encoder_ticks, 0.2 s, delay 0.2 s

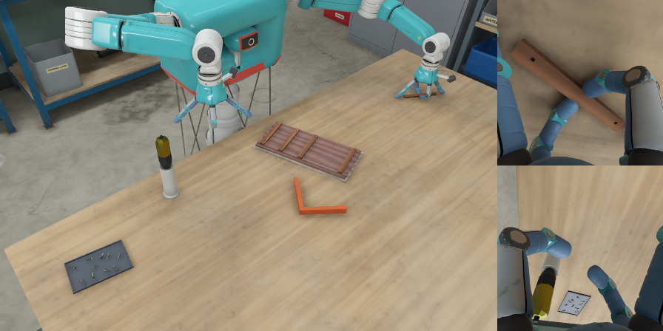R joints 119 87 -105 118 -66 81 -99, 396 -331 220, 0 1 -100, 83 -55 -1, 26, tips 0 -20 111, 96 0 109, 0 20 112, -96 0 108. L joints 64 67 -69 57 -87 76 -28, 536 533 -1, 0 0 -100, 86 -52 0, 11, tips 0 13 111, 92 0 113, 0 -12 110, -93 0 112. Torso joints 349. Base. Camera 1155 -854 903, -56 48 -68, 65 76 0
3406,3038,856,3386,1295,2974,927,26,0,-20,111,96,0,109,0,20,112,-96,0,108,2772,2811,1259,2701,1059,2912,1727,11,0,13,111,92,0,113,0,-12,110,-93,0,112,349,0,0,2048

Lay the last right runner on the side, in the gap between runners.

3406,3038,856,3386,1295,2974,927,27,0,-20,111,96,0,109,0,20,112,-96,0,109,2780,2821,1261,2716,1060,2924,1737,0,0,11,110,88,0,116,0,-9,108,-88,0,115,349,0,0,2048
